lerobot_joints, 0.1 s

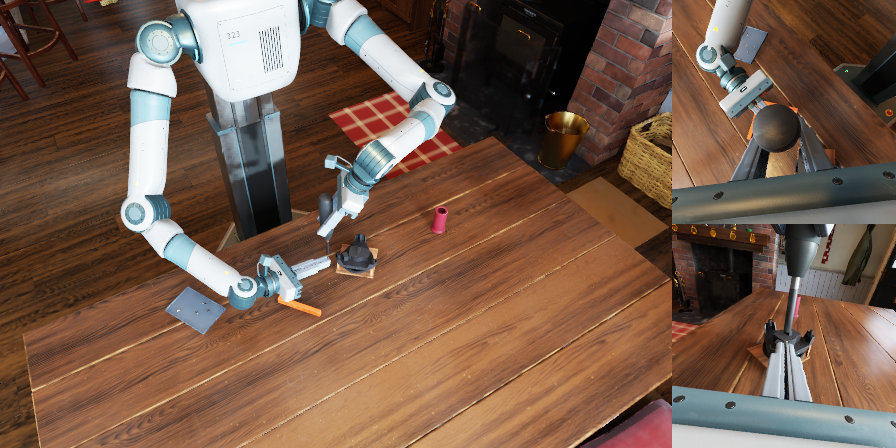R joints 32 30 -54 70 -53 62 -101, 559 -39 94, -8 97 -24, 100 8 -1, 2. L joints 65 22 -70 94 91 -82 -53, 552 -34 248, -24 -43 -87, -87 49 0, 37. Torso joints 835. Base. Camera 1318 -409 1220, -58 31 -75, 49 87 -2
{"right_j1.pos": 32.1, "right_j2.pos": 29.7, "right_j3.pos": -53.7, "right_j4.pos": 70.1, "right_j5.pos": -52.9, "right_j6.pos": 62.1, "right_j7.pos": -101.1, "right_grip.pos": 1, "left_j1.pos": 65.0, "left_j2.pos": 21.8, "left_j3.pos": -70.4, "left_j4.pos": 93.8, "left_j5.pos": 90.8, "left_j6.pos": -82.3, "left_j7.pos": -53.3, "left_grip.pos": 29, "t1.pos": 834.9, "forward.pos": 0.0, "left.pos": 0.0, "turn_left.pos": 0.0}

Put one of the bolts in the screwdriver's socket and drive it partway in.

{"right_j1.pos": 32.1, "right_j2.pos": 29.7, "right_j3.pos": -53.7, "right_j4.pos": 70.0, "right_j5.pos": -52.8, "right_j6.pos": 62.1, "right_j7.pos": -101.1, "right_grip.pos": 0, "left_j1.pos": 64.8, "left_j2.pos": 21.7, "left_j3.pos": -70.5, "left_j4.pos": 93.5, "left_j5.pos": 90.6, "left_j6.pos": -82.1, "left_j7.pos": -53.5, "left_grip.pos": 0, "t1.pos": 835.0, "forward.pos": 0.0, "left.pos": -0.1, "turn_left.pos": 0.0}
